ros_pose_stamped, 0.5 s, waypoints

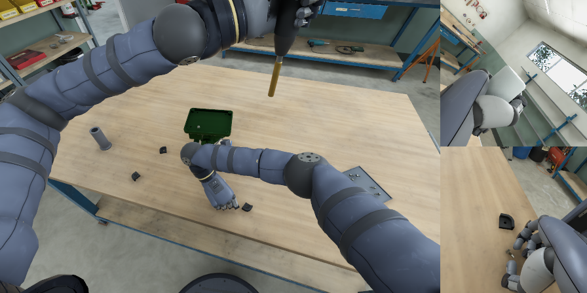R 421 15 4, 15 -19 -97, -76 -66 1, 9, tips 17 30 106, 18 64 108, 6 44 74, -10 40 66, -21 39 60. L 454 -112 582, -26 -96 9, -95 24 -19, 0, tips 36 -65 102, 19 -35 74, 5 -33 73, -9 -28 70, -20 -28 68. Base. Head 7 50. Camera 127 9 638, 64 8 -77, 12 -99 0
right_pose: {position: {x: 0.4214, y: 0.0149, z: 0.0040}, orientation: {x: 0.903, y: -0.412, z: 0.109, w: 0.053}}
right_gripper: {position: 0.0092}
right_thumb: {thumb_x: 0.0174, thumb_y: 0.0296, thumb_z: 0.1063}
right_index: {index_x: 0.0178, index_y: 0.0640, index_z: 0.1078}
right_middle: {middle_x: 0.0065, middle_y: 0.0436, middle_z: 0.0738}
right_ring: {ring_x: -0.0097, ring_y: 0.0404, ring_z: 0.0660}
right_little: {little_x: -0.0214, little_y: 0.0393, little_z: 0.0595}
left_pose: {position: {x: 0.4541, y: -0.1115, z: 0.5815}, orientation: {x: 0.359, y: -0.572, z: 0.502, w: 0.541}}
left_gripper: {position: 0.0000}
left_thumb: {thumb_x: 0.0364, thumb_y: -0.0648, thumb_z: 0.1025}
left_index: {index_x: 0.0195, index_y: -0.0348, index_z: 0.0735}
left_middle: {middle_x: 0.0055, middle_y: -0.0327, middle_z: 0.0729}
left_ring: {ring_x: -0.0086, ring_y: -0.0279, ring_z: 0.0699}
left_little: {little_x: -0.0203, little_y: -0.0276, little_z: 0.0680}
base: {forward: 0.0000, left: 0.0000, turn_left: 0.000}
head: {pan: 0.123, tilt: 0.873}

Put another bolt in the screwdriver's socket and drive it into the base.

right_pose: {position: {x: 0.4222, y: 0.0142, z: -0.0041}, orientation: {x: 0.902, y: -0.415, z: 0.109, w: 0.053}}
right_gripper: {position: 0.0098}
right_thumb: {thumb_x: 0.0174, thumb_y: 0.0294, thumb_z: 0.1063}
right_index: {index_x: 0.0178, index_y: 0.0638, index_z: 0.1078}
right_middle: {middle_x: 0.0064, middle_y: 0.0436, middle_z: 0.0739}
right_ring: {ring_x: -0.0097, ring_y: 0.0404, ring_z: 0.0662}
right_little: {little_x: -0.0204, little_y: 0.0386, little_z: 0.0588}
left_pose: {position: {x: 0.4535, y: -0.1116, z: 0.5821}, orientation: {x: 0.360, y: -0.574, z: 0.500, w: 0.539}}
left_thumb: {thumb_x: 0.0333, thumb_y: -0.0742, thumb_z: 0.0967}
left_index: {index_x: 0.0206, index_y: -0.0441, index_z: 0.0508}
left_middle: {middle_x: 0.0046, middle_y: -0.0446, middle_z: 0.0549}
left_ring: {ring_x: -0.0104, ring_y: -0.0419, ring_z: 0.0499}
left_little: {little_x: -0.0223, little_y: -0.0387, little_z: 0.0480}
